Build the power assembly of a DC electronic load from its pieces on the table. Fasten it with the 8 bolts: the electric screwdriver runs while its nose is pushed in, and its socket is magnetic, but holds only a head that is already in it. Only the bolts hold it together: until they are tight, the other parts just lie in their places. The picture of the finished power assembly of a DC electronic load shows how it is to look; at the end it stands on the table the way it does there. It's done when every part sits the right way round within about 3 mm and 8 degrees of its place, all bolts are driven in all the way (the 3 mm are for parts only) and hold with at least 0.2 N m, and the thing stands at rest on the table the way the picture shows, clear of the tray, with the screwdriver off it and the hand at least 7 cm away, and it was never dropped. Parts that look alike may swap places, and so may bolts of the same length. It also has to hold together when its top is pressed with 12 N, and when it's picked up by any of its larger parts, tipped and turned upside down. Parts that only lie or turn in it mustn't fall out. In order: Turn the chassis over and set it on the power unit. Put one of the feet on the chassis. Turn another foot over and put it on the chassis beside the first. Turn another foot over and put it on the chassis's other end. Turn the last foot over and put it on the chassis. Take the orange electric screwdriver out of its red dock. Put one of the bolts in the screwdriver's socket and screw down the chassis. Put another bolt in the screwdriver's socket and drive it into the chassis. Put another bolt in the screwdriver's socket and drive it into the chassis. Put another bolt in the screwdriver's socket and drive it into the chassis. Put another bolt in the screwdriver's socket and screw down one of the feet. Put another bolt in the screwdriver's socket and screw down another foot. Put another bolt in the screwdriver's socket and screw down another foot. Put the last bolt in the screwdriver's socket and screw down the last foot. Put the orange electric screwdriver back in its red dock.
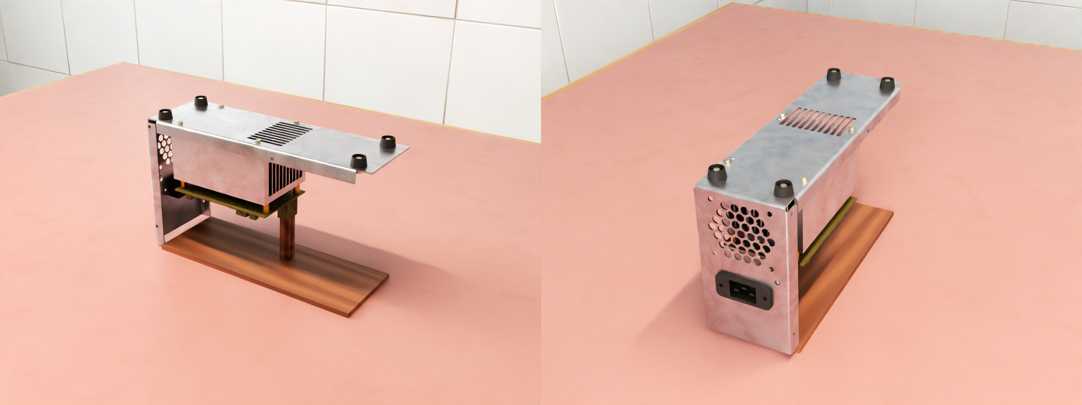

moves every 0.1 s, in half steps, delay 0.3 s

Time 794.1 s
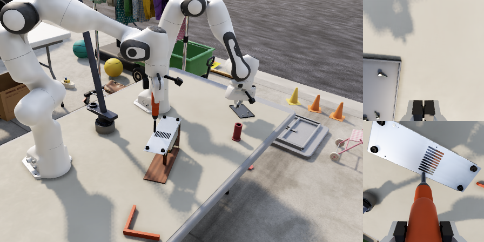C532 R482672557500600499520499402034e365591548 L589738669478595479419470450002e521602683

L465478444497472525500
L464480447497472525500
L463482445498472527500
R500510500 L463480445498474527500
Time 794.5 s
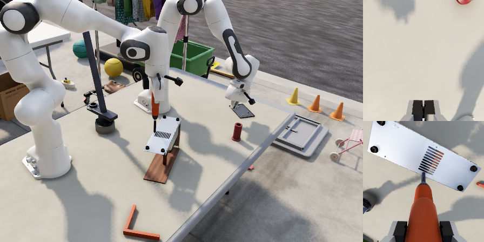C532 R482672557500600499520499402034e365591548 L581733657468590470438456435002e518600681

L465480444498474527500
L466480446499474528500
R499508498 L466480446502476529500
L467480447502476529500
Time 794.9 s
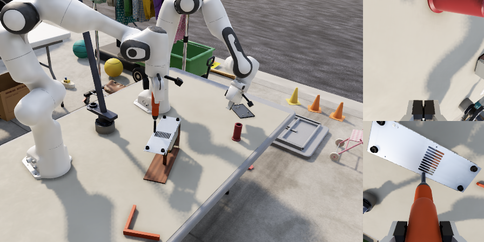C532 R482672557500600499520499402034e366591548 L574729645459582461462446425002e515599679

L467480447502478529500
R498510501 L466482446500478530500
R500510500 L465480444502478532500
L464480447504478532500
